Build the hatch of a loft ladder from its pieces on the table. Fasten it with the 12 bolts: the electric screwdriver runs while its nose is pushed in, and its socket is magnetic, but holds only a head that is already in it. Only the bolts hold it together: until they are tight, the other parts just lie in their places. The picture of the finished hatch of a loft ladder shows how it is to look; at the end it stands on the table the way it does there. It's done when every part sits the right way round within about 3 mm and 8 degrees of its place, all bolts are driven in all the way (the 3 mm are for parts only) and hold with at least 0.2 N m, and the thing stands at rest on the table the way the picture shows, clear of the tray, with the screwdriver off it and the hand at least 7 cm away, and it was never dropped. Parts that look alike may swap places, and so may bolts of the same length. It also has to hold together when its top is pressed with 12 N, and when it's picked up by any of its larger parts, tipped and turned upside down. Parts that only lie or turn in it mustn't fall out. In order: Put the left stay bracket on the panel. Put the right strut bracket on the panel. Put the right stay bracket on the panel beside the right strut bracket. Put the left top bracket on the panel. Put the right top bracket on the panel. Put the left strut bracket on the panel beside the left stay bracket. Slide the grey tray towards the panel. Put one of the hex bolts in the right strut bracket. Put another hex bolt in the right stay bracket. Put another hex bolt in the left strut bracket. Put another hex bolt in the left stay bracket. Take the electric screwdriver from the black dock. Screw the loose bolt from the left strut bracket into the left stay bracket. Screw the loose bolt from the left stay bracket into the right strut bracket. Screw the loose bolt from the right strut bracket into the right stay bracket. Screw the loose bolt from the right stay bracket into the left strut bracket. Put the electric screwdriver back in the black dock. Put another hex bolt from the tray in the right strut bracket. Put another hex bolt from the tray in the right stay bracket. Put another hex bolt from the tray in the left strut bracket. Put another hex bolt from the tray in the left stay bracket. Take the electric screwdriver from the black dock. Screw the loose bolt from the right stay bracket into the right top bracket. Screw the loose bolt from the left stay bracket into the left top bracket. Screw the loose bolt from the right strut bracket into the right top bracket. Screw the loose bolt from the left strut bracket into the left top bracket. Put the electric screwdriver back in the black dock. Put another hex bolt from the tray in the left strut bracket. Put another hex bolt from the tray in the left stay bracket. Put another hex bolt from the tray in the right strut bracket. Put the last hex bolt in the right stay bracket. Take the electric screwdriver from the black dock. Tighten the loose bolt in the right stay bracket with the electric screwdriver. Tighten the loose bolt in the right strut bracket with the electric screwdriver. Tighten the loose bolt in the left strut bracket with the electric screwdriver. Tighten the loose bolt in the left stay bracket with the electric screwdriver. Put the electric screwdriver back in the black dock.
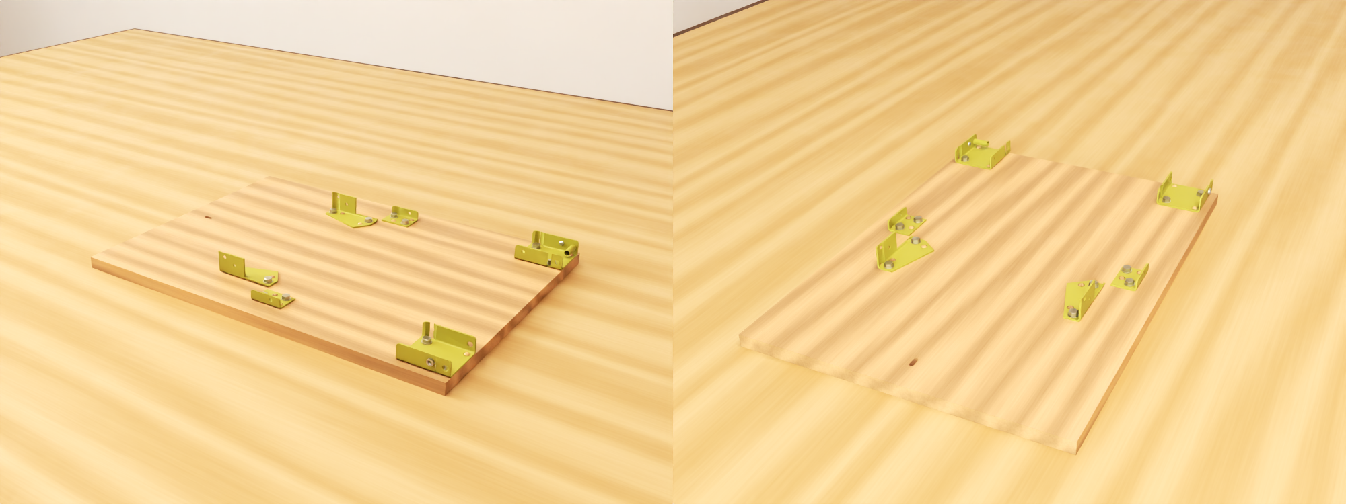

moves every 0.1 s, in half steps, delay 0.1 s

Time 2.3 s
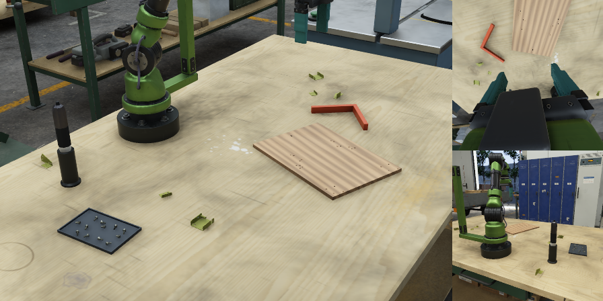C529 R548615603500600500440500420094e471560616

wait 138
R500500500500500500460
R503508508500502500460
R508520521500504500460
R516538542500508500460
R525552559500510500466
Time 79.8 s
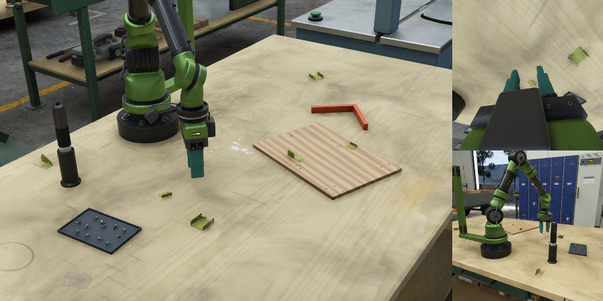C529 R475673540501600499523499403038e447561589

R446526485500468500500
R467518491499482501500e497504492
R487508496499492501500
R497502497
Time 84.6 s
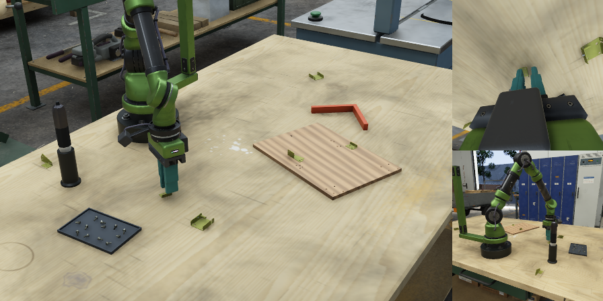C529 R462682536500600500547500412012e443564582

R500516500
R501510499
R501506499
R500504500
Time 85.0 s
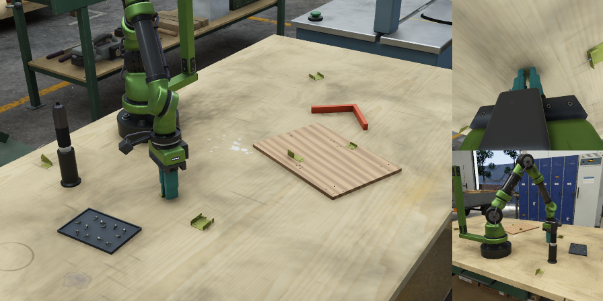C529 R462685536500600500548500412012e443566580

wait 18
R500502500
R499498501
R499496501
R501496501
hold
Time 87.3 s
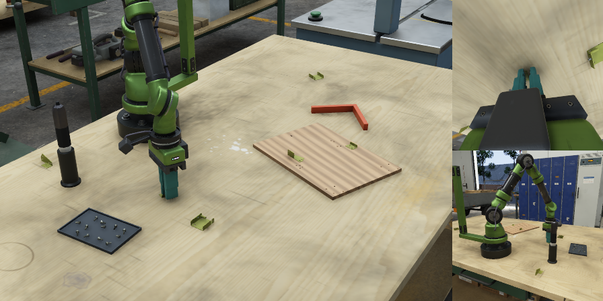C529 R462685536500600500548500412012e443566580

hold
R500500500500500500488
hold
hold
hold
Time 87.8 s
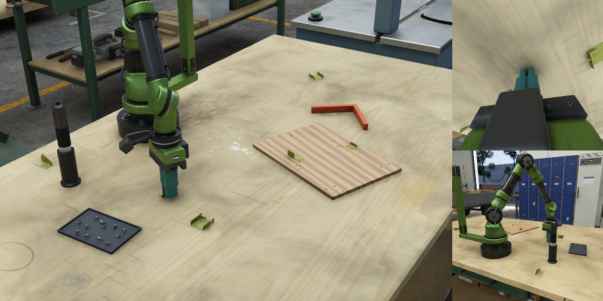C529 R462685536500600500548500412001e443566580

hold
hold
hold
hold
hold
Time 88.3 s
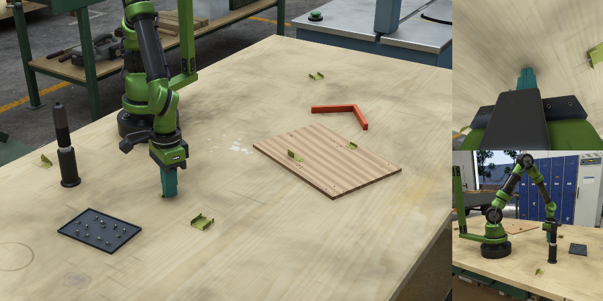C529 R462685536500600500548500412000e443566580

hold
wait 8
R500496500
R500490500
R500484500
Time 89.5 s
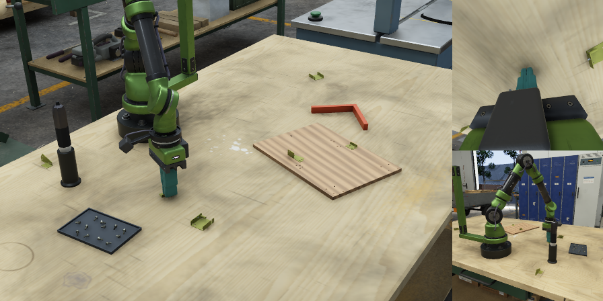C529 R462684536500600500547500412000e443566580

R507474501500504500500
R520462502500510500500
R535454503500520500500
R555454505500534500500
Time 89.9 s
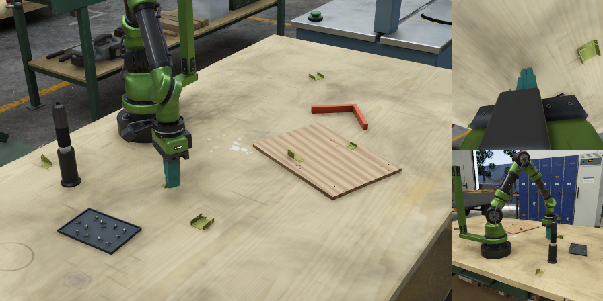C529 R465677536500600499543499410000e444563584

R574462506500542500500
R589476507500548500500
R595490510501550499500
R597498511501552499500
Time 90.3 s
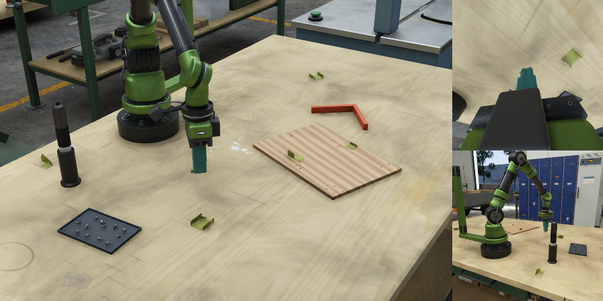C529 R482670538500600499511499401000e450562588

R598502512500554500500
R600504517500552500500
R598502521501552499500
R598500521500550497500
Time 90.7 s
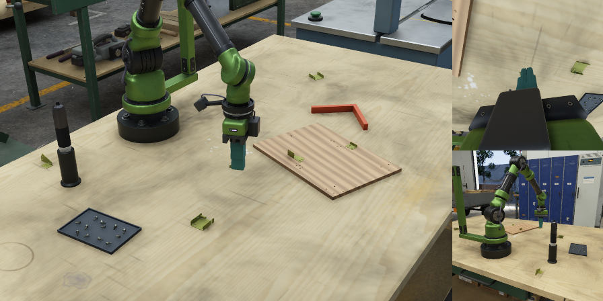C529 R504671541499600500472500404000e461565586

R596498524499550499500
R594498528500550500500
R590504530500550500500
R586512531499548499500
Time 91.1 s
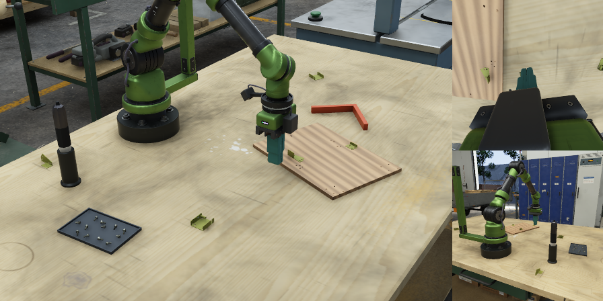C529 R525670547499600500438500422000e473569587

R576520530499542499500
R562522525501534499500
R542518520501524499500
R520510511499512499500
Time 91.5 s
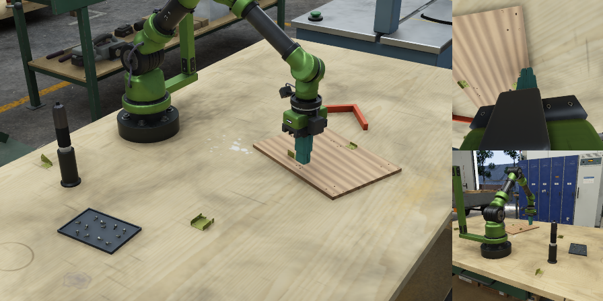C529 R540675553500600500418500443000e484576589

R507504504499504499500
hold
hold
hold
hold
